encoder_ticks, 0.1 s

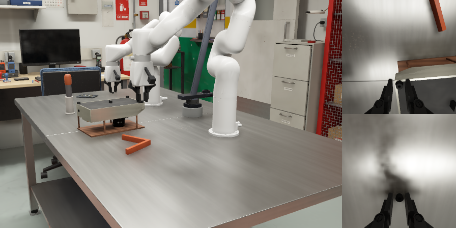R joints 26 -49 -106 130 -63 55 -129, 121 -768 32, 0 0 -100, 100 0 0, 25. L joints 15 -17 29 148 11 47 -54, 313 83 140, 1 0 -100, 100 -1 1, 25. Camera 983 1499 439, -48 -84 -23, -87 50 0
2342,1486,844,3522,1328,2673,580,25,2224,1852,2378,3733,2169,2588,1432,25

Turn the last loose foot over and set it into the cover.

2347,1484,839,3522,1323,2670,583,10,2224,1852,2378,3733,2169,2588,1432,25
